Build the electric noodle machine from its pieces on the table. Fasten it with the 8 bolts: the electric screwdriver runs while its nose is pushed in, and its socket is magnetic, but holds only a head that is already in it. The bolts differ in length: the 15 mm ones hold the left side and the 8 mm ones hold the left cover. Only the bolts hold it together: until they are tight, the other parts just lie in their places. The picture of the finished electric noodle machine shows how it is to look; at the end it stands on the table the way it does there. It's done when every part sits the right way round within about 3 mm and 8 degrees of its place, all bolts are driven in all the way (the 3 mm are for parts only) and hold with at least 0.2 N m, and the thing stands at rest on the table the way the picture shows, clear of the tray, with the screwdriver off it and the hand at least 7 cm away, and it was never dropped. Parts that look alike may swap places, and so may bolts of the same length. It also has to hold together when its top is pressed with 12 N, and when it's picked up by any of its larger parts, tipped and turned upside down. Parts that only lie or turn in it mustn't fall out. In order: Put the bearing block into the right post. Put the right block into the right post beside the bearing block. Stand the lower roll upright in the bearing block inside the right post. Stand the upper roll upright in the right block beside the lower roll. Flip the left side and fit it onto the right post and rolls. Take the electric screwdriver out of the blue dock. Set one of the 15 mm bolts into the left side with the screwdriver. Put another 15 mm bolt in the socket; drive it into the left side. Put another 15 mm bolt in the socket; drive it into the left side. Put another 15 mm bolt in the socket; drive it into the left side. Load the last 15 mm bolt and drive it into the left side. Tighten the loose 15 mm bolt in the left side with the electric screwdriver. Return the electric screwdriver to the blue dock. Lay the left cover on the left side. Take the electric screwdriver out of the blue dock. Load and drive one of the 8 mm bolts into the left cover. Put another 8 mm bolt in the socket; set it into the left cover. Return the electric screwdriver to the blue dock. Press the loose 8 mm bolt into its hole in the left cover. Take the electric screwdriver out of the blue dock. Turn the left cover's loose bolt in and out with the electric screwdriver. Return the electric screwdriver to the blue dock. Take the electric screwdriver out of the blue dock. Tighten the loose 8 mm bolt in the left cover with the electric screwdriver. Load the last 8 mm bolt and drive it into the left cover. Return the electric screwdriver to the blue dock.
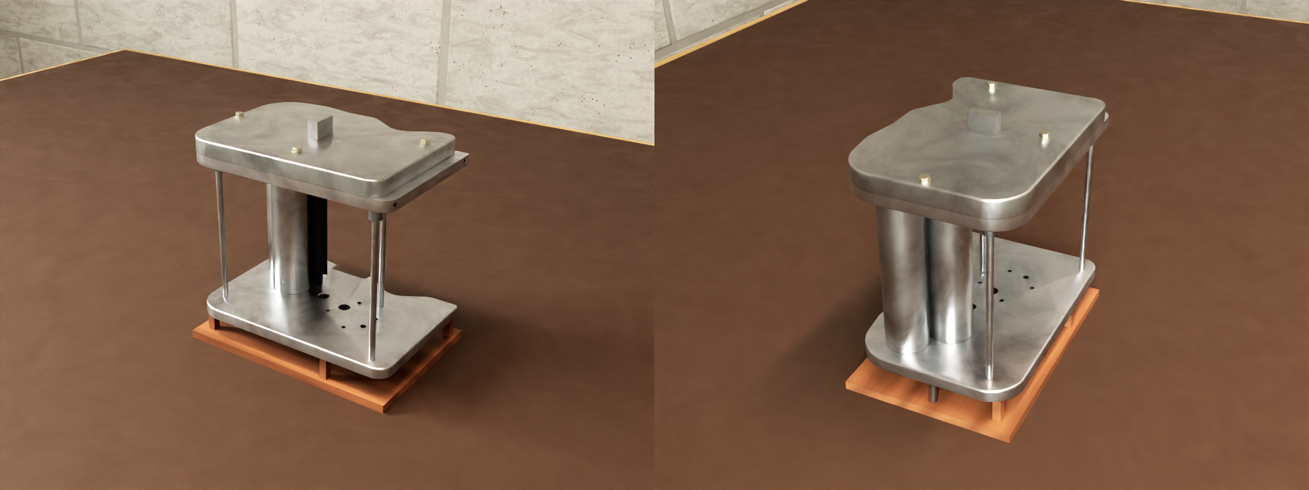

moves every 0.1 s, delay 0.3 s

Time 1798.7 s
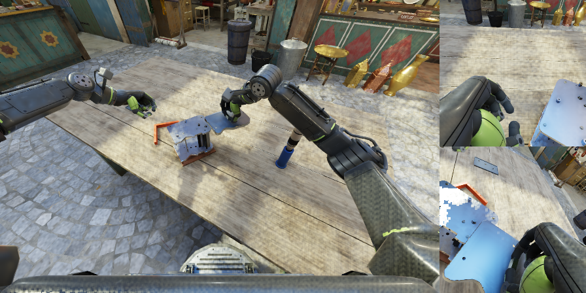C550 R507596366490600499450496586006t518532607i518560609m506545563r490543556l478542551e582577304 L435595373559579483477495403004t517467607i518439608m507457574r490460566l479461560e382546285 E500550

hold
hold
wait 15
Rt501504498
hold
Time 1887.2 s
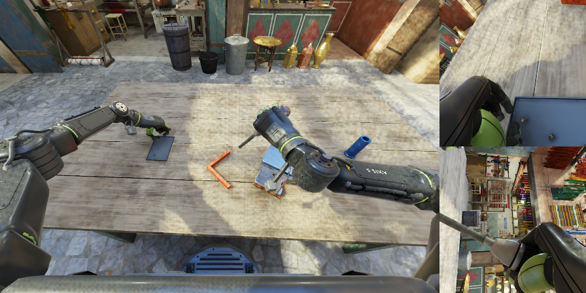C550 R533583340524542588421455543000t515540622i520548624m504547621r488548622l471548608e616574273 L429639378504600503415505447004t517467607i518439608m507457574r490460566l479461560e396569295 E500550

R467521491506489513500e486530497 L502507497500503499500t500498499i500502499l500500497
R465522490505489513500 L503508497500504500500m500500497r500500497
R465522490505488513500 L503507497500504500500m500500497r500500497l500500498
R466521491506489513500e480529495 L503506498500503500500t500500501i500499501m500500502r500500502l500500502
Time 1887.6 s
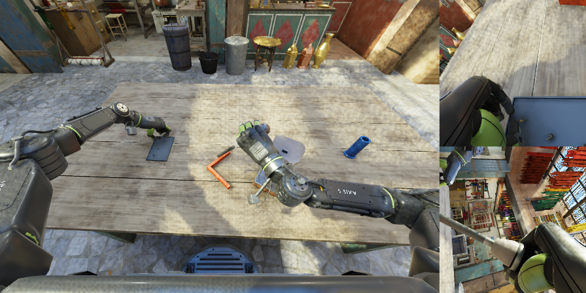C550 R517593337502536593426438525000t515540622i520549624m504547621r488548622l471548608e612588271 L429641378505600502414505449001t518465606i519442607m507457572r490460565l479461558e398570296 E500550

R470520491506490511500 L502507498t500501501m500500502r500500502l500500502
R474516491505491509500 L502507499r500500503
R481511493503493507500 L501505499m500500502r500500502l500500501
R488506495502495505500 L501503499l500500501
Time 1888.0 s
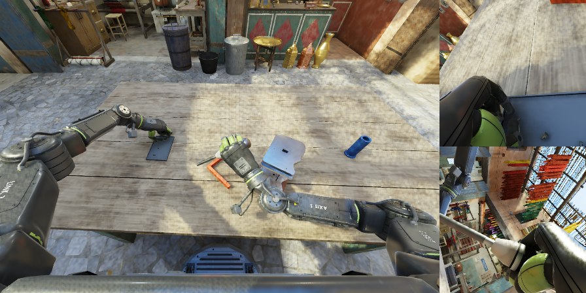C550 R501602333481526594436424508000t514540622i520548624m504547621r488548622l471548608e604600269 L430644377505600501412505454000t518464606i518442608m507457571r490460564l479461558e400572297 E500550

R494502497 L500502499m500500502
Rl498497499 L500501499
R501498499499500500500 L500500499
L500501499
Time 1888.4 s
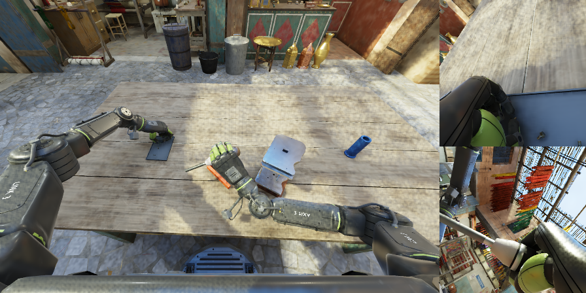C550 R494606331470520593443418499000t514540622i520548624m504547621r488548622l471548608e598607269 L430646377505600501412505453001t518465606i518441608m507457573r490460566l479461559e401574297 E500550

Rl498498500
L500501499
hold
hold
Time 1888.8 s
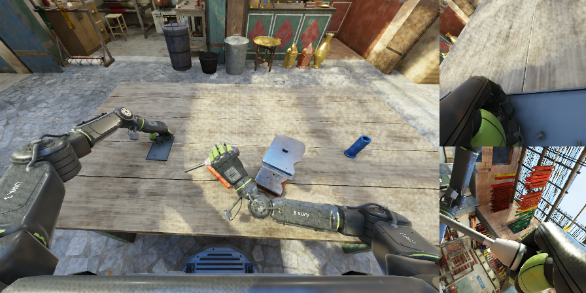C550 R493606331470520593443418499000t514540622i520548624m504547621r488548622l471548608e597607269 L430647378505600502412505453000t518465606i519442608m507457574r490460566l479461559e402575298 E500550

R500499499l499497499
Li499500500
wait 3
Li499499500
Lt499500501
Lt500496501i501505500
Li501505500
hold
Li500504500
L501501499t500498500
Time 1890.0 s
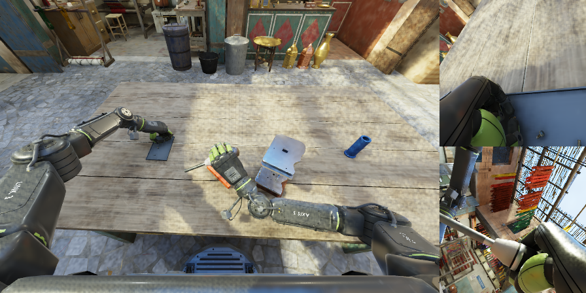C550 R493607331470520593443418499000t514540622i520548624m504547621r488548622l472548608e597607269 L430647378505600502412505453000t517462606i519443608m507457574r490460566l479461559e402575298 E500550

Ri499482490
Lt500500499i500501499r500500499
Lm500500498r500500497l500500498
Ri499483491 Lm500500497
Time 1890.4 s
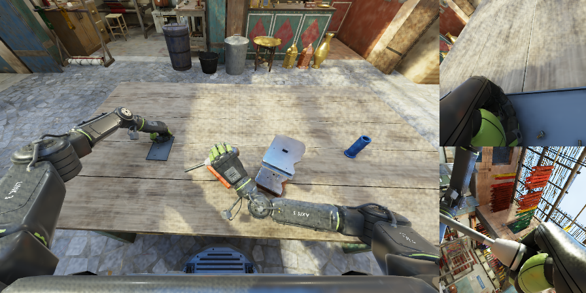C550 R493607331470520593443418499000t514540622i520548624m504547621r488548622l472548608e597607269 L430647378505600502412505453000t518460606i519447608m507457574r490460566l479461559e402575298 E500550

Lt500499500m500500497r500500497l501500497
Li500501500m500500497r500499498
Rr500499500 Lr500499498l500499498
Lm500499498
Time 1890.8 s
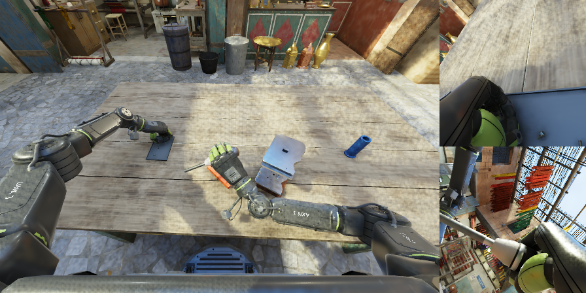C550 R493607331470520593443418499000t514540622i520548623m504547621r488548622l472548608e597607269 L430647378505600502412505453000t518461605i519448607m507457572r490460564l479461558e402575298 E500550

hold
Rl498498500
hold
hold
Lr499500499
hold
hold
hold
hold
hold
hold
Rl499497499
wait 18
Rt504523491
Ri499483492
hold
hold
hold
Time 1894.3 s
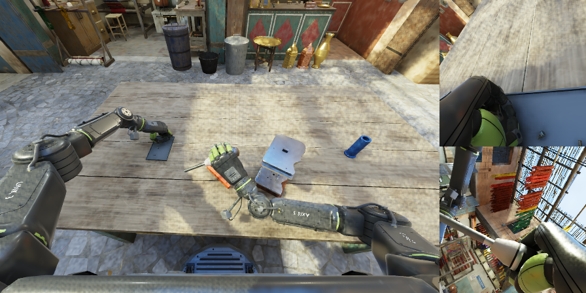C550 R493607331470520593443418499000t514540622i520548623m504547621r488547622l472548608e597607269 L430647378505600502412505453000t518461606i519447607m507456569r490459561l478460555e402575298 E500550

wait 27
Rl499497499
hold
hold
hold
hold
hold
hold
Lt500497499i500503499
Lm500500498r500499499l500500499
Lr500499498l500500498
Ri498482490
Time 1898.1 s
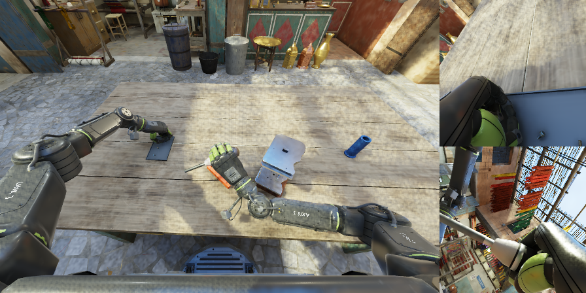C550 R493607331470520593443418499000t515540623i520549624m504547621r488547622l472547608e597607269 L430647378505600502412505453000t518461606i519447607m507456569r490459561l478460555e402575298 E500550

Lm500500499
Ri498483491 L500500498l501499499
Rt504523490i498485492 L500499498
L500497498
L500496498
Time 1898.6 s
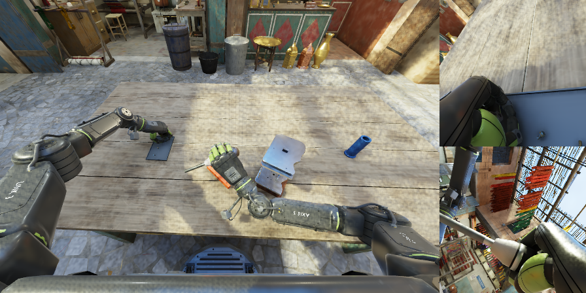C550 R493607331470520593443418499000t515540623i521547623m504547621r488547622l472547608e597607269 L430647378505600502412505453000t518461606i519448607m507456567r490458559l478460553e402575298 E500550

Ri498483491 L500494499t501496499i501504498
L501492499t501496498m500500498r500499499
L501489499500501500500r500499498l500500499
Ri497484493 L501487498501501501500m500499498e495490500
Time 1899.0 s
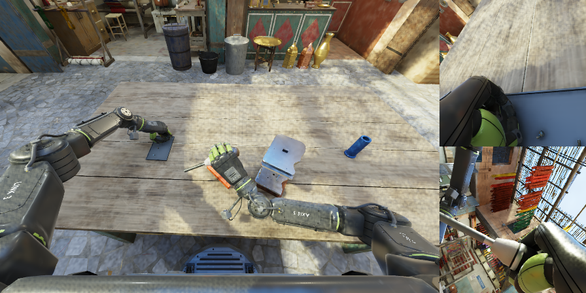C550 R493607331470520593443418499000t515540622i520548624m504547621r488547622l472547608e597607269 L430646377505600501412505453000t518461606i519448608m507456566r490458559l479459553e401574297 E500550

L502485496502502501500m500499498r500500498l500500499
Ri497484492 L503485493503504501500
L505488491504505502500l500499499
L506491490505506502500r500499499
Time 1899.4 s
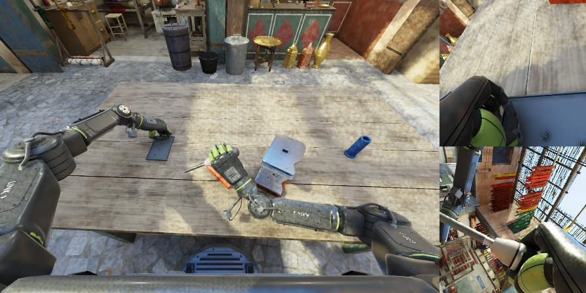C550 R493607331470520593443418499000t515540622i522548624m504547621r488547622l472547608e597607269 L430643377504600502411505454000t518460606i519448608m507455564r490457557l478459552e400572297 E500550

L506494489505507502500
L506496488506507503500
Ri498483492 L506496488506507503500
Ri498483491 L506495487506507503500
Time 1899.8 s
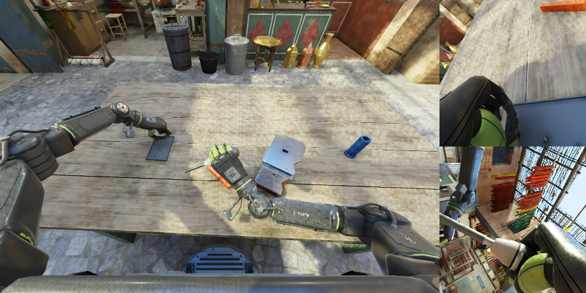C550 R493607331470520593443418499000t515540622i521548624m504547621r488547622l472547608e597607269 L432638374502600507408505461000t518460606i519448608m507455563r490457556l478458551e394568294 E500550

L506495487506508502500
L506496487506508502500
L506496488506507503500
L506496488506507503500e493494494
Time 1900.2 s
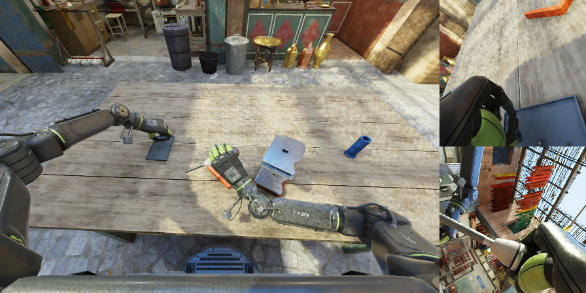C550 R493607331470520593443418499000t515540622i521549624m504547621r488547622l472547608e597607269 L434637370499599516404504471000t518460606i519448608m507455563r490457556l478458551e389566290 E500550

L506496488506507503500
L505497487505507503500
L505497488506508503500
L505496488506508502500
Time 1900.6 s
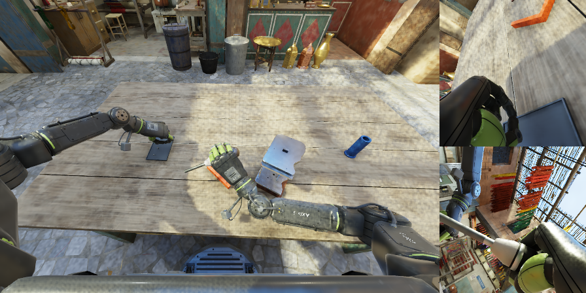C550 R493607331470520593443418499000t515540622i521548624m504547621r488547622l472547608e597607269 L436635366498597525402502482000t518460606i519448608m507455563r490457556l478458551e385565286 E500550

L505496488506507502500
L505497489506507503500
L505497489506507503500
L506496489506507503500
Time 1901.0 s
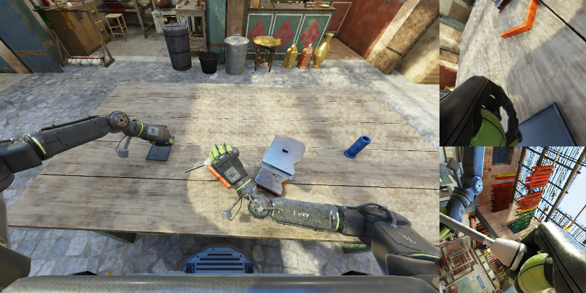C550 R493607331470520593443418499000t515540622i521548624m504547621r488547622l472547608e597607269 L438635361497594534400499494000t518460606i519448608m507455563r490457556l478458551e382564283 E500550

L506497489506508503500
L505497489506508503500
L505497488505507503500
L506496487506507503500
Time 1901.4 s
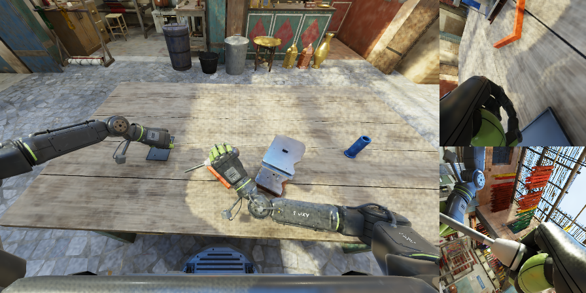C550 R493607331470520593443418499000t515540622i521548624m504547621r488547622l472547608e597607269 L440633357497590542400495504000t518460606i519448608m507455563r490457556l478458551e379563280 E500550

L505495487506507503500
L505496488506508502500
Rt505523491 L505497489506508502500e496496495
L505497488506507503500
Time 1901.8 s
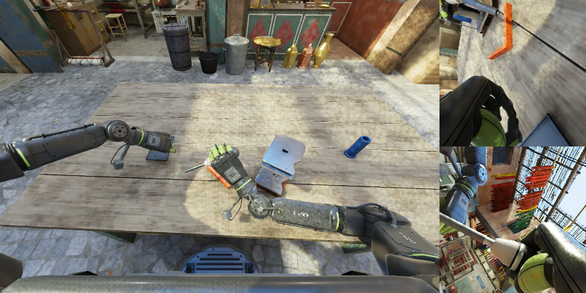C550 R493607331470520593443418499000t515540622i521548624m504547621r488547622l472547608e597607269 L442632352499586551402490514000t518460606i519448608m507455563r490457556l478458551e377562277 E500550

L506496488506507503500
L506497488505507503500
L505498489505507503500
L505497490506508503500
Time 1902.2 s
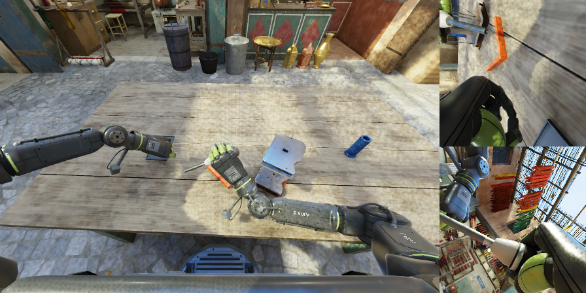C550 R493606331470520593443418499000t515540623i521548624m504547621r488547622l472547608e597607269 L444630348502581558404485524000t518460606i519448608m507455563r490457556l478458551e375560275 E500550

L505497489506508503500
L505498489506507503500
L506498489506507503500
Rl498498500 L507498489506507502500
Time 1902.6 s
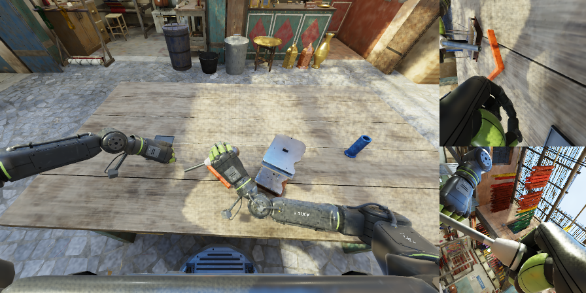C550 R493606331470520593443418499000t515540623i521548624m504547621r488547622l472547608e597607269 L446629344505576565408478533000t518460606i519448608m507455563r490457556l478458551e374560272 E500550

L506497488506507502500
L505497488506508503500
L506496488506508503500
L506496489506507503500
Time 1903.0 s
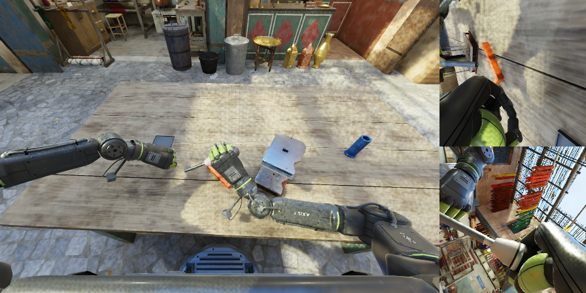C550 R493606331470520593443418499000t515540623i521548624m504547621r488547622l472547608e597607269 L449629340509570570413472540000t518460606i519448608m507455563r490457556l478458551e373560270 E500550

L506496489506507503500
L505496489506507503500
L505496489506507503500
L505496488506508503500
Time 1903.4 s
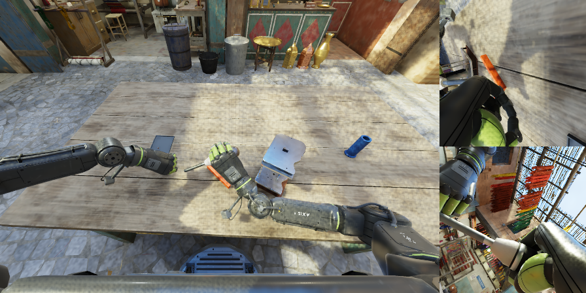C550 R493606331470520593443418499000t515540623i521548624m504547621r488547622l472548608e597607269 L451627335515564575419464547000t518460606i519448608m507455563r490457556l478458551e372560268 E500550

L505497488506508503500
L505497488506507503500
L506497489506507503500
L506498489506507503500
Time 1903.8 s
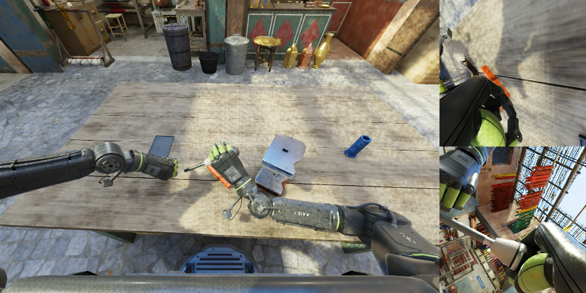C550 R493606331470520593443418499000t515540623i521548624m504547621r488547622l472548608e597607269 L453626331521558579426456551000t518460606i519448608m507455563r490457556l478458551e370560265 E500550

L505497489506507503500
L504497489506508502500
L504497489506508502500
Rl499497499 L504498489506507503500
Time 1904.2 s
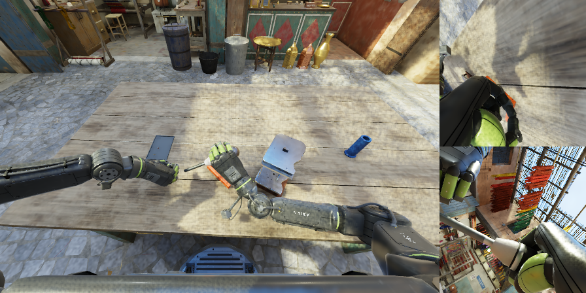C550 R493606331470520593443418499000t515540623i521548624m504547621r488547622l472548608e597607269 L456625326528551581435447555000t518460606i519448608m507455563r490457556l478458551e369560263 E500550

L505497488506507503500
L504497489506507503500
L504497489506507503500
L504497490506507503500
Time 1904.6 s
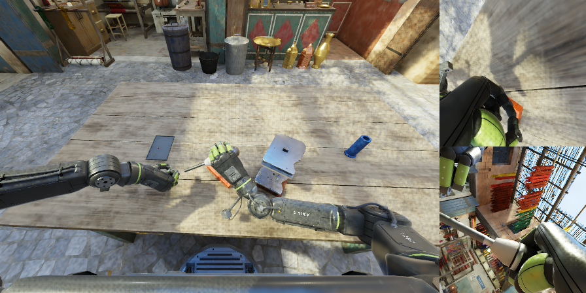C550 R493606331470520593443418499000t515540623i521548624m504547621r488547622l472547608e597607269 L457624322534546582442441557000t518460606i519448608m507455563r490457556l478458551e369560261 E500550

L505498492505507503500
L506499496504506502500
L508501501503505501500
L509504506503503501500
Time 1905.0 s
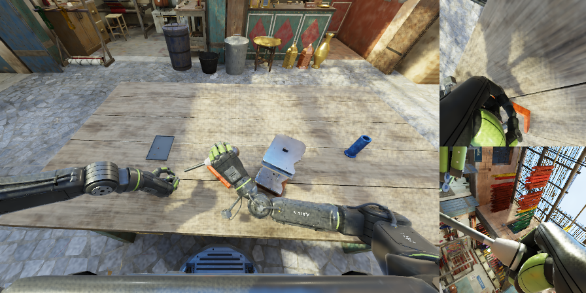C550 R493606331470520593443418499000t515540623i521548624m504547621r488547622l472547608e597607269 L459623318541540582451434557000t518460606i519448608m507455563r490457556l478458551e368560259 E500550

L508505510502502501500e507501516
L507504511
Ri498484492 L506503510
L505503506
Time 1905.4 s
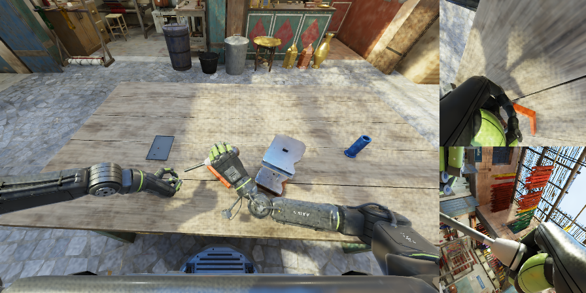C550 R493606331470520593443418499000t515540623i521548624m504547621r488547622l472547608e597607269 L462624318546537581457430556000t518460606i519448608m507455563r490457556l478458551e369561262 E500550

L503500503
L502498500
Rl499498499
L501498499
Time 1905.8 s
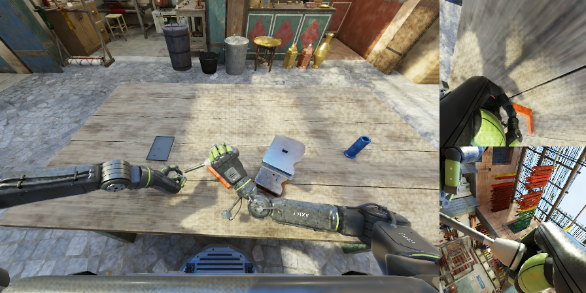C550 R493607331470520593443418499000t515540623i522548624m504547621r488547622l472547608e597607269 L464627322547536581457429556000t518460606i519448608m507455563r490457556l478458551e371562267 E500550

Li501505497
Rl499498499
hold
hold
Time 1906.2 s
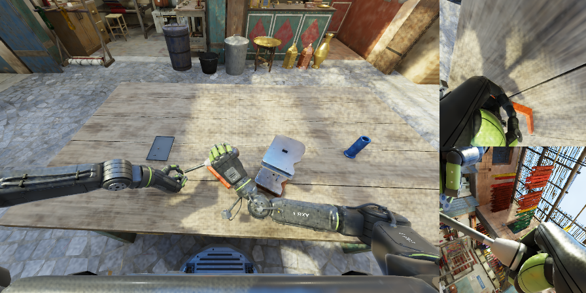C550 R493607331470520593443418499000t515540623i522548624m504547621r488547622l472547608e597607269 L465626323547536581457429556000t518460606i519448608m507455563r490457556l478458551e372562268 E500550

hold
Lt500496498i500504497
hold
Rt505523490
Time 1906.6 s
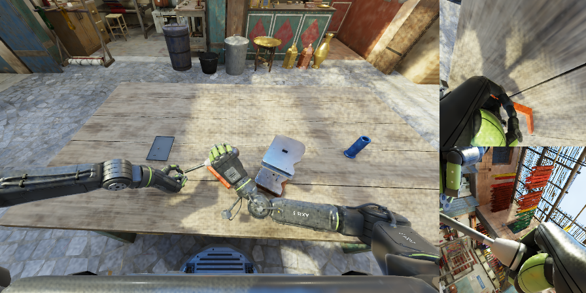C550 R493607331470520593443418499000t515540623i522548624m504547621r488547622l473547607e597607269 L465626323547536581457429556000t518461606i520448608m507455563r490457556l478458551e372562268 E500550

hold
hold
hold
hold
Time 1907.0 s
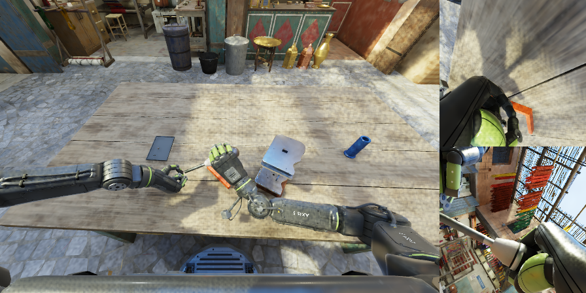C550 R493607331470520593443418499000t515540623i522548624m504547621r488547622l473547607e597607269 L465626323547536581457429556000t518461606i519448608m507455563r490457556l478458551e372562268 E500550

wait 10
Rl498499500
hold
hold
hold
hold
hold
hold
hold
hold
Rl499498500
Ri497483491
hold
hold
hold
hold
hold
hold
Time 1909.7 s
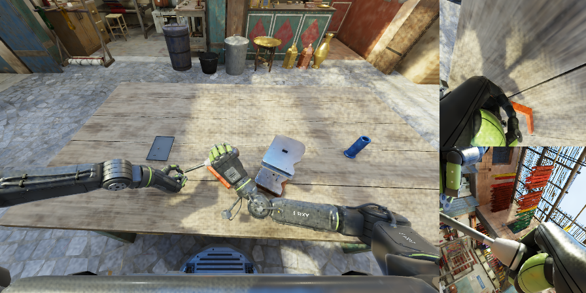C550 R493607331470520593443418499000t515540622i521548624m504547621r488547622l473547607e597607269 L465626323546536581457429556000t518461606i519448608m507455563r490457556l478458551e372562267 E500550

hold
hold
hold
hold
hold
hold
hold
hold
hold
hold
Rl499498499
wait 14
Rt506523490
hold
hold
hold
hold
hold
hold
hold
Rl498498500
hold
hold
hold
hold
hold
hold
hold
hold
hold
hold
Rl499498499
hold
hold
hold
hold
hold
hold
hold
hold
hold
hold
Ri497482491 L501499499501500501500
L502499498504503504500
L503498497508507506500
Rt505523490 L503497497506506505500
L503498498
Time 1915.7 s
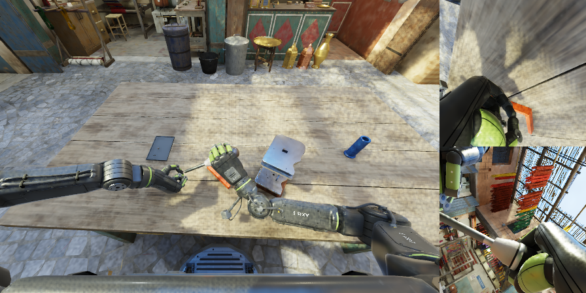C550 R493607331470520593443418499000t516540622i522548624m504547621r488547622l473547607e597607269 L465627323546536581458428556000t518461606i519448608m507455563r490457556l478458551e372562268 E500550

hold
hold
hold
L501498499501500500500
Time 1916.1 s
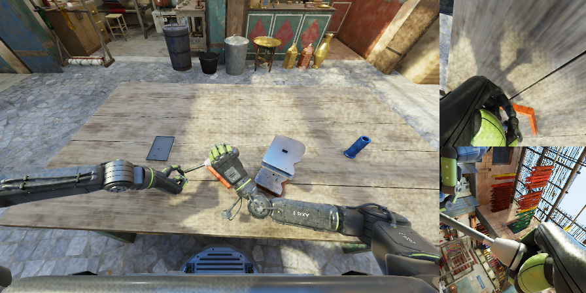C550 R493607331470520593443418499000t516540622i522549624m504547621r488547622l473547607e597607269 L466626322550533580466423553000t518461606i519448608m507455563r490457556l478458551e372563268 E500550

hold
hold
L500499499
hold
hold
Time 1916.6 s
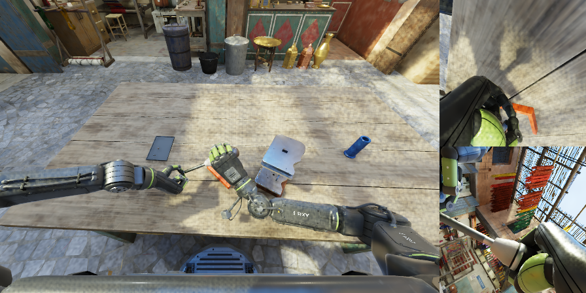C550 R493607331470520593443418499000t516540622i522549624m504547621r488547622l473547607e597607269 L466626322550533580466422553000t518461606i519448608m507455563r490457556l478458551e372563268 E500550

hold
hold
hold
Ri497481490
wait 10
L501499498
L503498498
L504498498
Rl498499500
L502498499t500496498
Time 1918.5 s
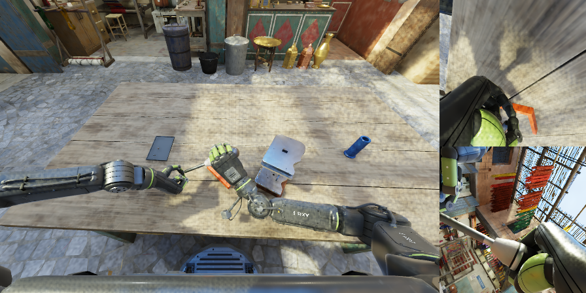C550 R493607331470520593443418499000t516540622i521549624m504547621r488547622l473547607e597607269 L466626322550533580466422553000t518461606i519448608m507455563r490457556l478458551e372563268 E500550

hold
hold
Rt505523491 L502499499
L502499500
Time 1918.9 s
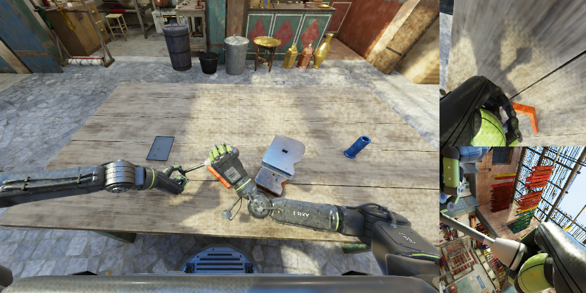C550 R493607331470520593443418499000t516540622i521549624m504547621r488547622l472547608e597607269 L467626322550533580466422553000t518461606i519448608m507455563r490457556l478458551e372563269 E500550

hold
Rt505523490 L501498500
hold
L501499500
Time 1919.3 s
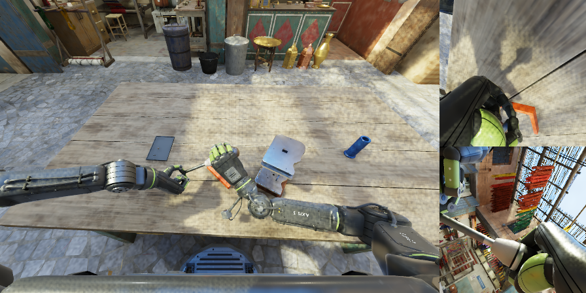C550 R493607331470520593443418499000t515540623i521548624m504547621r488547622l472547608e597607269 L467626322550533580466422553000t518461606i519448608m507455563r490457556l478458551e373563269 E500550

hold
hold
hold
hold
hold
hold
hold
hold
Ri498481490
hold
hold
hold
hold
hold
hold
hold
hold
hold
hold
hold
hold
Lt499496498
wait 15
Rl498498500
hold
hold
hold
hold
hold
hold
hold
hold
hold
Rl499497499
hold
hold
hold
hold
hold
Rl499498499
hold
hold
hold
hold
hold
L501498499499499501500
L501498498497496504500
L501498498495492506500
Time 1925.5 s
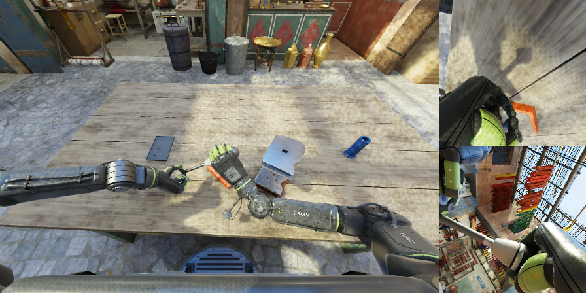C550 R493607331470520593443418499000t515540622i521548624m504547621r488547622l472547607e597607269 L467626322550533580466422553000t518461606i519448608m507455563r490457556l478458551e373563269 E500550

L501498498495491507500
L501498499496492507500
L501499499497495504500
L501499499
